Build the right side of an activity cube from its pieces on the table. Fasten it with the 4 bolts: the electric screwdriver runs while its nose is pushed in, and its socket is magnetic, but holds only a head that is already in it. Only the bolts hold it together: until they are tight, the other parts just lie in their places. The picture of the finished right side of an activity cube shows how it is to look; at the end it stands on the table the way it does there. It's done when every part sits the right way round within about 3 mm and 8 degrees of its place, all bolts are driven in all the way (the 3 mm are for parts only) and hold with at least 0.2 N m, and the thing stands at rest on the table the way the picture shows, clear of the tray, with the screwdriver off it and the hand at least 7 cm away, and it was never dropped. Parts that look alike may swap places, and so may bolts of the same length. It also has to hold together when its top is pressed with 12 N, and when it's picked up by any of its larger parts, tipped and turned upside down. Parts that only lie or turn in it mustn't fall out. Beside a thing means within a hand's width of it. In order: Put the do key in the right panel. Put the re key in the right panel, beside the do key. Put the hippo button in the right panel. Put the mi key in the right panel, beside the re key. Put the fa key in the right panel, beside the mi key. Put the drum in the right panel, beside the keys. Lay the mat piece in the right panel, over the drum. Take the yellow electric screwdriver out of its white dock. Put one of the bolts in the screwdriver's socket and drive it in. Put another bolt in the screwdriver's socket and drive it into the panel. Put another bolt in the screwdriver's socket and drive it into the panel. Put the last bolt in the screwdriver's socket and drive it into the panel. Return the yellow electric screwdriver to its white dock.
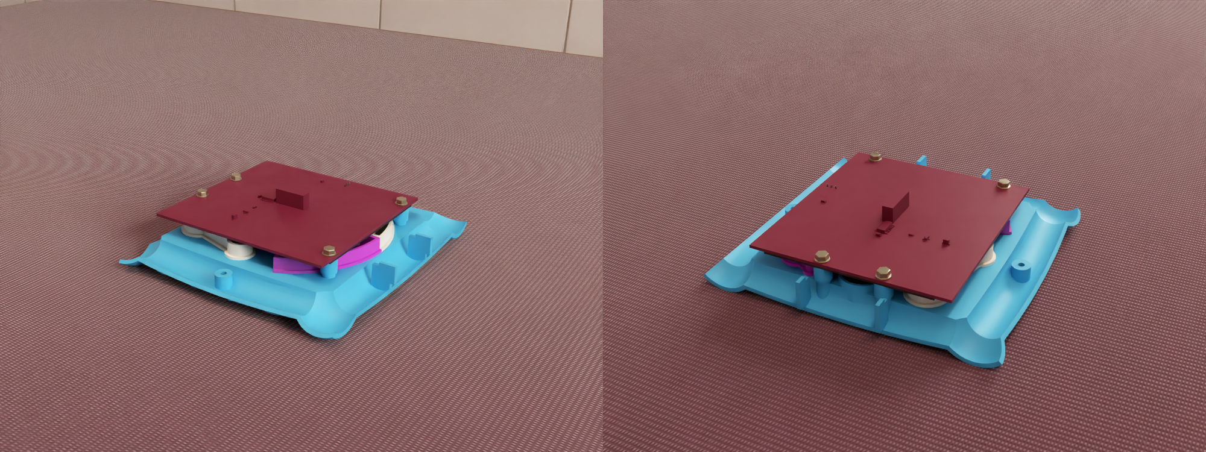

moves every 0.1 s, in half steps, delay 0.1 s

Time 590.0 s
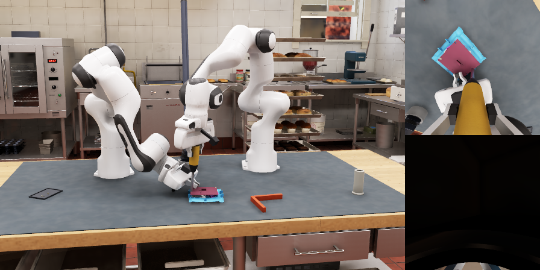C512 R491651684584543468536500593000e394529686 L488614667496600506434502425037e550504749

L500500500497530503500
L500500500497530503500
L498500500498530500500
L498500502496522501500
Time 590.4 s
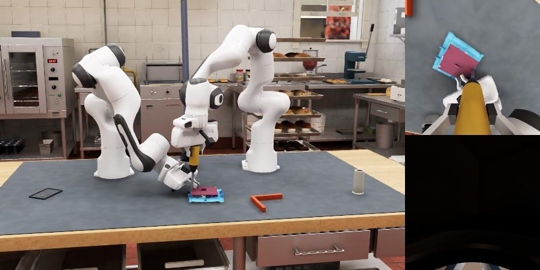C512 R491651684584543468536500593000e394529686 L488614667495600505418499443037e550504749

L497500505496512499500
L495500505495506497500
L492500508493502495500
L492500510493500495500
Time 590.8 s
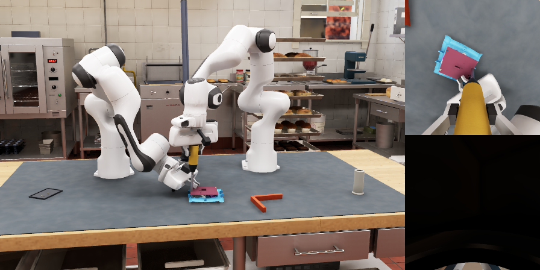C512 R491651684584543468536500593000e394529686 L487614668497600502413499450037e550503749

L492502510493500495500
L494502510493500497500
L494502510493500495500
L494502508495500497500
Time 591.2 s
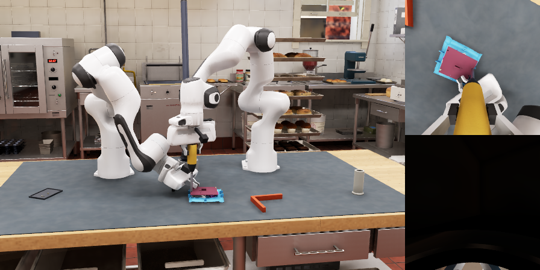C512 R491651684584543468536500593000e394529686 L486614670501600496413499450037e549503751

L495502505496500499500
L497502505
L498502502500500500500
hold
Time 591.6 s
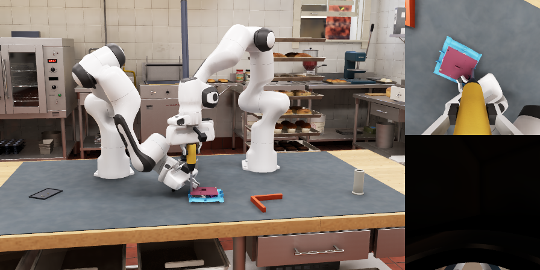C512 R491651684584543468536500593000e394529686 L485614671503600494413500450037e549502752

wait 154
L500506500
L500510500
L500510500
L500508502
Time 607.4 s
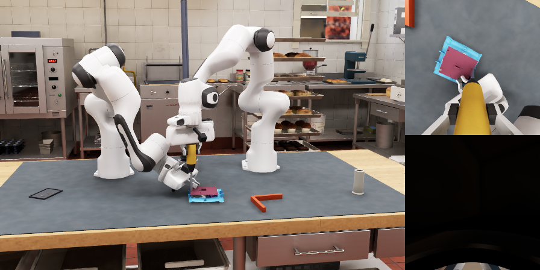C512 R491651684584543468536500593000e394529686 L485615671503600494413500450037e549503752

L500510502
hold
L500510500
hold
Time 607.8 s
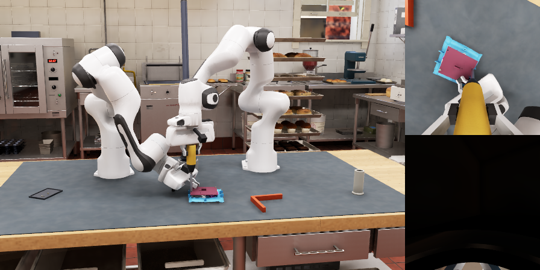C512 R491651684584543468536500593000e394529686 L485615671503600494413500450037e549503752

L500510502
L500510502
L500512502
hold
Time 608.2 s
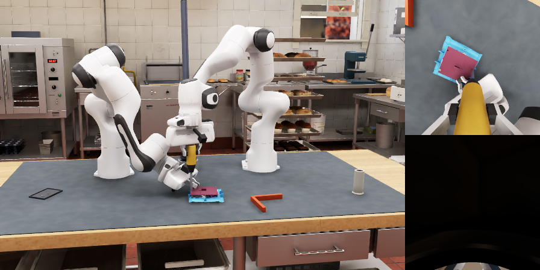C512 R491651684584543468536500593000e394529686 L485615671503600494413500450037e549503752

hold
hold
hold
hold
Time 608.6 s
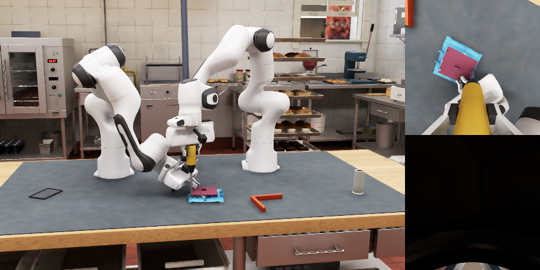C512 R491651684584543468536500593000e394529686 L485615671503600494413500450037e549503751

hold
hold
L500512502
hold
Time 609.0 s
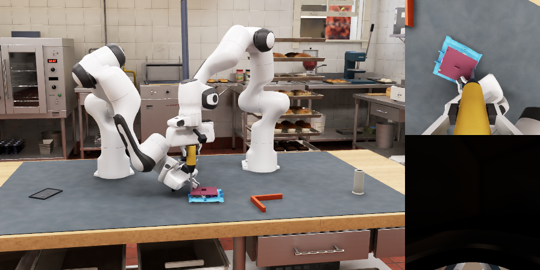C512 R491651684584543468536500593000e394529686 L485615671503600494413500450037e549503751

hold
hold
hold
hold
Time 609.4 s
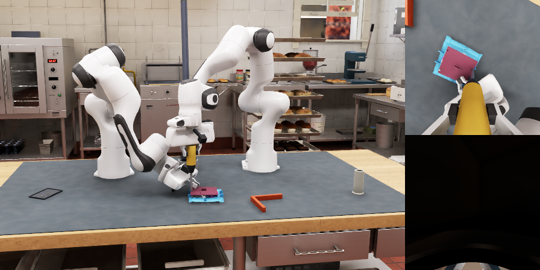C512 R491651684584543468536500593000e394529686 L485616671503600494413500450037e549503751

hold
hold
hold
L500512500
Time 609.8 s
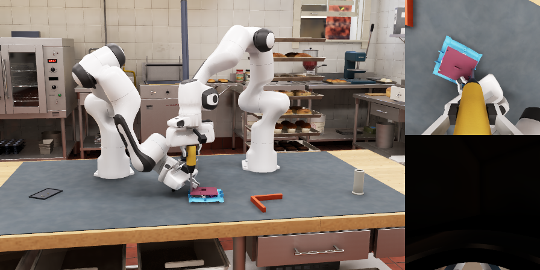C512 R491651684584543468536500593000e394529686 L485616671503600494413500450037e549503751

hold
hold
hold
hold
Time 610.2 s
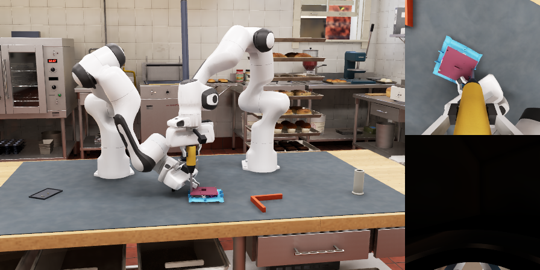C512 R491651684584543468536500593000e394529686 L485616671503600495413500450037e549503751

hold
hold
hold
hold
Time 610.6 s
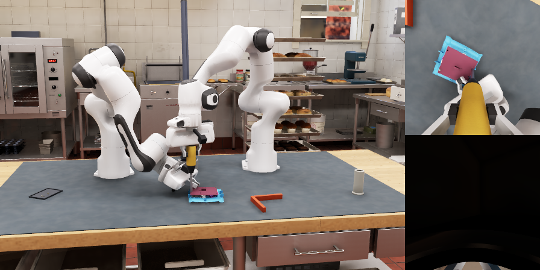C512 R491651684584543468536500593000e394529686 L485616671503600495413500450037e549503751

hold
hold
hold
hold
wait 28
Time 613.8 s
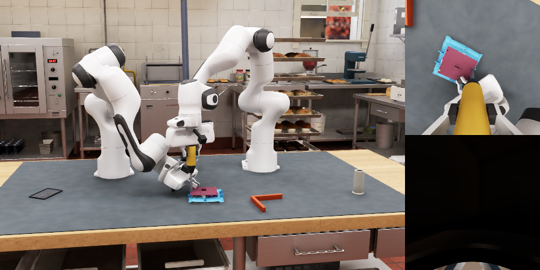C512 R491651684584543468536500593000e394529686 L485616671503600495413500450037e549503751

hold
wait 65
R500502500 L500508502
R500504500 L500504502
R500506500 L500498502
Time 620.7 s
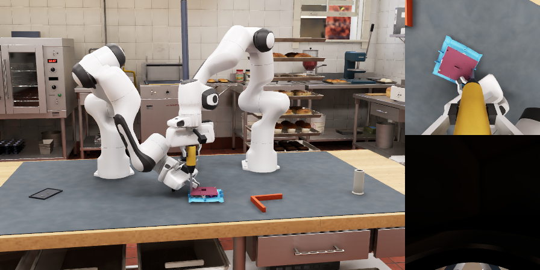C512 R491651684584543468536500593000e394529686 L485616671503600494413500450037e549503751

L500494502
L500490502
L500482502
R498504500 L500468500
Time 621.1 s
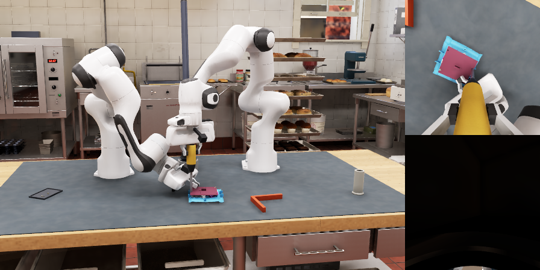C512 R492651684584543468536500593000e394529686 L485615672502600494413499450037e549503752

R498500500 L498456498
R498496500 L501446494500508500500
R500492500 L507436486500520500500
R490484502 L515434474502528500500
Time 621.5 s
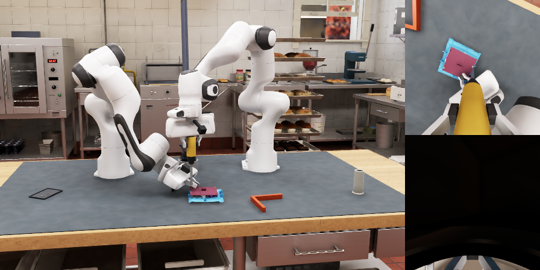C512 R491651684584543468536500593000e394528686 L485605671502600494411499454037e551501755

R476474510 L519438465502532500500
R452462505498498502500 L522444460502532500500
R432456491497498503500 L523446458500534502500
R421458477490494510500e468432575 L524450453500534500500
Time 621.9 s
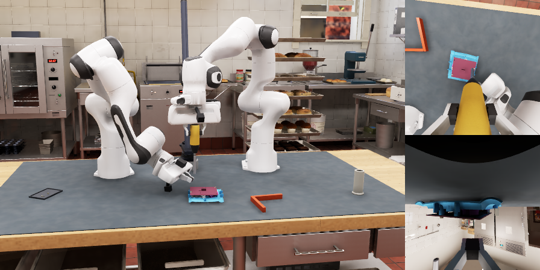C512 R484644684584544468535501594000e391521692 L489592663501600495403500478037e554500757

R419466467484488520500 L526452451500534500500
R424472462479482525500 L528458451502534500500
R428478465478482528500 L529460448500532502500
R431482466480482527500 L529464448500532500500
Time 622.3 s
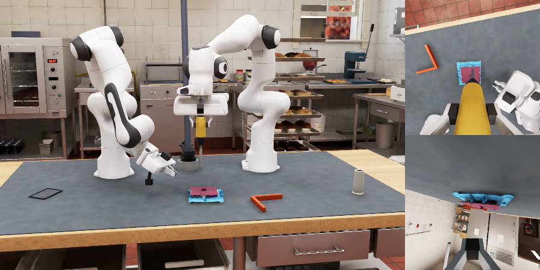C512 R467637678580552470525517595000e388507709 L495583653500600496400500504037e555500755

R429482469480480527514 L531466446500534500500
R427484467480478527507 L529470446500532500500
R427488469480478527500 L530474450500528500500
R426488472481478527500 L523480458500520500500
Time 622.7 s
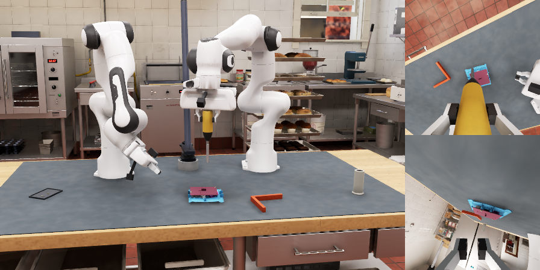C512 R451634671573563473505534594014e396499727 L501576642499600496404500529037e555502750

R426488474481478527500 L519486465
R425488478481476527500 L510492479500502500500
R424490482483476524500e534498540
R423492485485476524500
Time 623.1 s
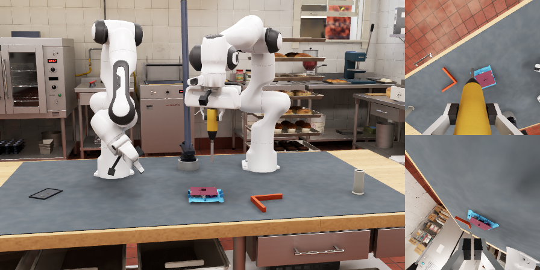C512 R435631667564573476481545587004e404497738 L505574635498600497406499535037e555504745

R421496487485474526500 L500498500498500500500
R419498488485474526500
R422500489487474523500
R420502491489474523500
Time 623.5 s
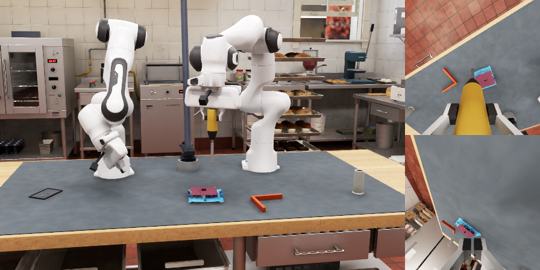C512 R418630664554582480456548576004e407497742 L505574635498600496406500535037e555504746

R421502493489472525505e496500493
R421504495491472525500
R420504500491470523500
R419506504493470522500
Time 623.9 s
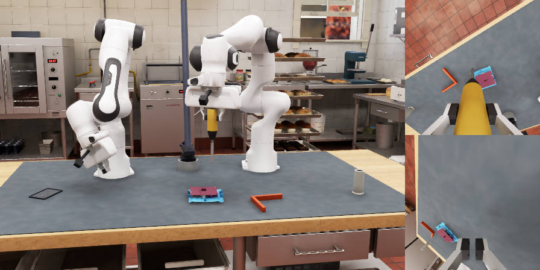C512 R401631663543589484433544560008e405497740 L505574635498600496406500535037e555504746

R419508506493470522500
R420510508495470522500
R421510512495470522500
R422512516497468521500
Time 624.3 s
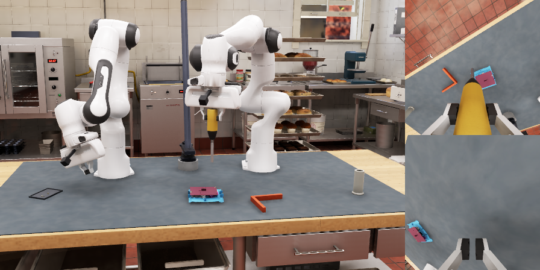C512 R384633665532594488415534539008e400497738 L505574635498600496406500535037e555504746

R422514518497468521500
R424516519499468521500
R424516519499468521500
R427520521500468518500
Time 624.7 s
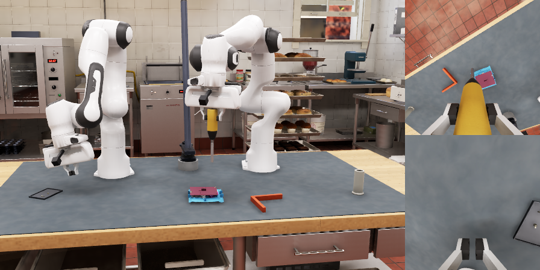C512 R367636669520598493403521515008e393497735 L505574635498600496406500535037e555504746

R428522525500468518500
R429526529502468520500
R429528532502468520500
R432536536504472516500
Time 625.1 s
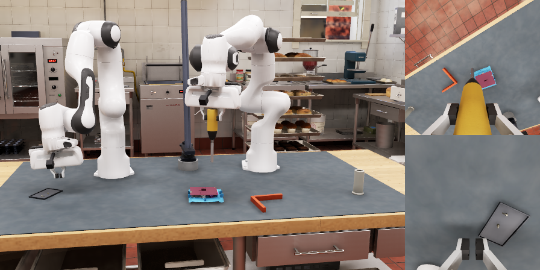C512 R351640674507600498401507491008e382498733 L505574635498600496406500535037e555504746

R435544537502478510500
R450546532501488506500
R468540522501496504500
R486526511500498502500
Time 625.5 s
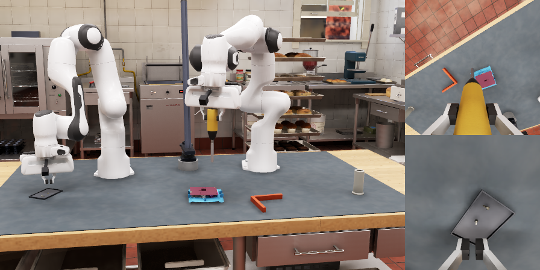C512 R339649681500600500403500477008e365502732 L505574635498600496406500535037e555504746

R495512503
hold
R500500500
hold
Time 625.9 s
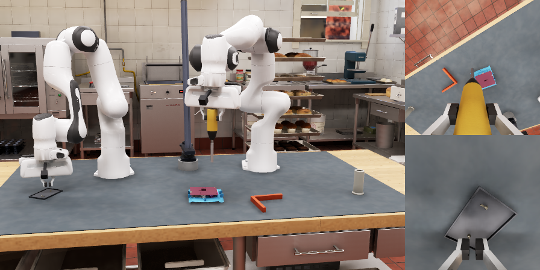C512 R338652682500600500403500476008e361504730 L505574635498600496406500535037e555504746

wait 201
R500500502500500500505
R501502506
R500504510500498500500
R500504510500496500500
R500504510500496500497
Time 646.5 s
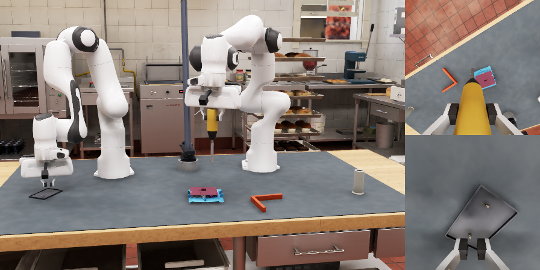C512 R338652684500600500403500476013e361504730 L505574635498600496406500535037e555504746

R500504510500496500500e489502507
R501506512
R498506511
R500508510
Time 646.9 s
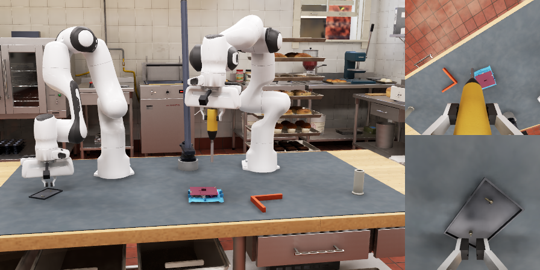C512 R338653686500600500404500473010e359504731 L505574635498600496406500535037e555504746

R500508510
R500508510
R500508508
R499510506
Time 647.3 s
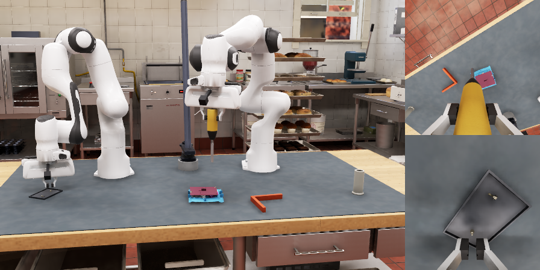C512 R338654688500600500404500473010e358505730 L505574635498600496406500535037e555504746

R499510506
R498510502
R498512500
R500512500
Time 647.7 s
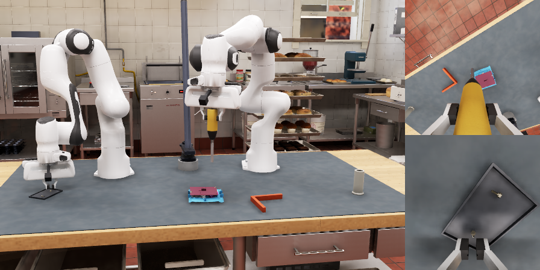C512 R338657689500600500404500473010e356507728 L505574635498600496406500535037e555504746

R500508502
R500504500
hold
R502502498
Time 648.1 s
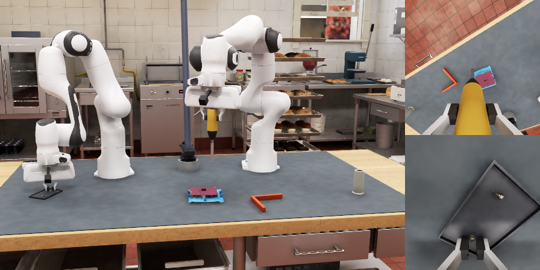C512 R337658689500600500404500473010e355508726 L505574635498600496406500535037e555504746

hold
R500502500
hold
hold
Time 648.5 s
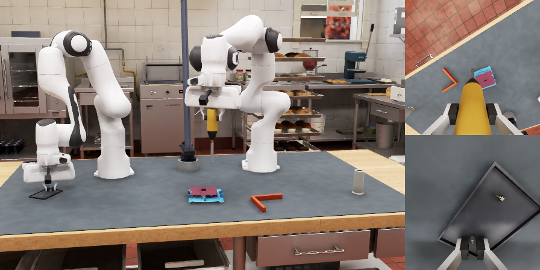C512 R338659689500600500404500473010e355508726 L505574635498600496406500535037e555504746

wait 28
R500500500500500500497
hold
R500500500500500500507
R500500500500500500497
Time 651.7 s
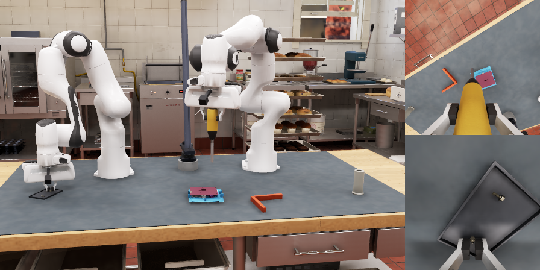C512 R338659689500600500404500473007e355508726 L505574635498600496406500535037e555504746

R502500498
R503500495
R502498491
R502498489
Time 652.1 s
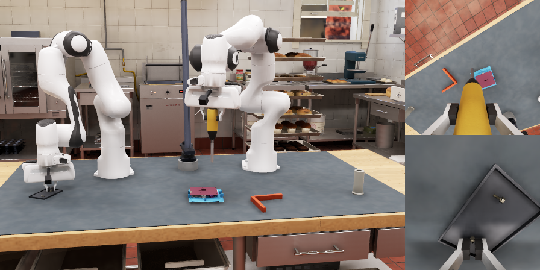C512 R338659688500600500404500473006e355508725 L505574635498600496406500535037e555504746

R500498492
R501500496
R500502498
hold
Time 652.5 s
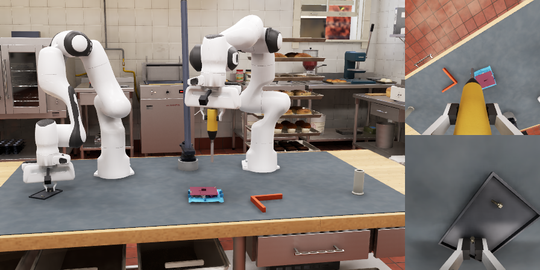C512 R338659687500600500404500473006e355508725 L505574635498600496406500535037e555504746

hold
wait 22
R500500500500500500504
hold
hold
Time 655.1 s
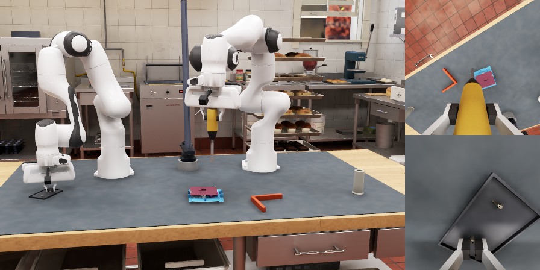C512 R338659687500600500404500473010e355509725 L505574635498600496406500535037e555504746

R499498504
R498498509
R498498509
R499500506
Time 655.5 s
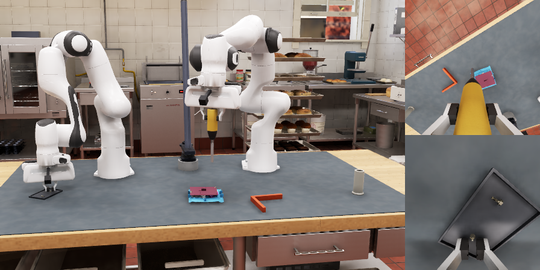C512 R338659688500600500404500473010e355508725 L505574635498600496406500535037e555504746

hold
R500502502
hold
R500502500
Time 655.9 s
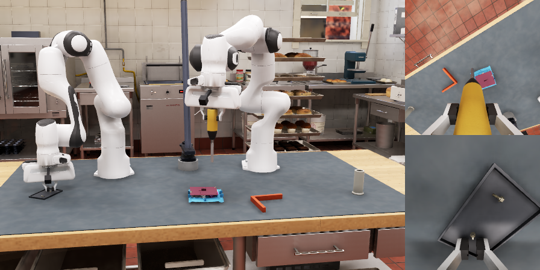C512 R338659689500600500404500473010e355508726 L505574635498600496406500535037e555504746

hold
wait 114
R502502498
hold
hold
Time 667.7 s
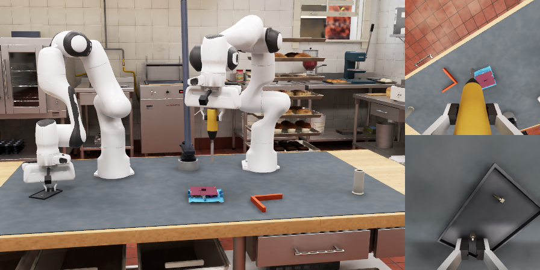C512 R338659688500600500404500473010e355509725 L505574635498600496406500535037e555504746

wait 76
R500500500500500500497
hold
R500500500500500500508
R500500500500500500497
